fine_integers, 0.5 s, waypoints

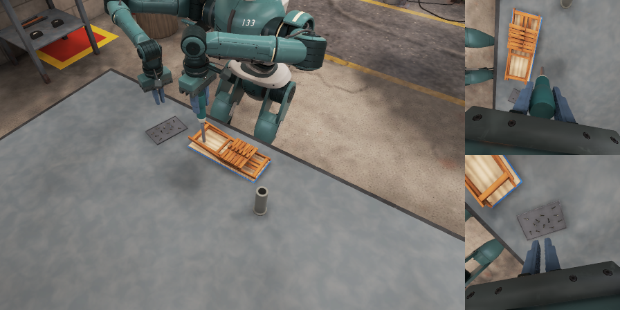R 418 -136 919, 0 0 -100, 93 -38 0, 10. L 487 128 1072, -1 0 -100, 100 1 -1, 34. Base. Camera 1038 621 1704, -53 -37 -76, -57 82 0
41820,-13557,91900,26041,17531,43,976,48672,12839,107188,-22086,-22239,34,3415,0,0,0

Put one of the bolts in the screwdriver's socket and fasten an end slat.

40560,-13878,90001,26172,17331,46,988,48670,12872,107257,-22110,-22242,62,0,10,8,0
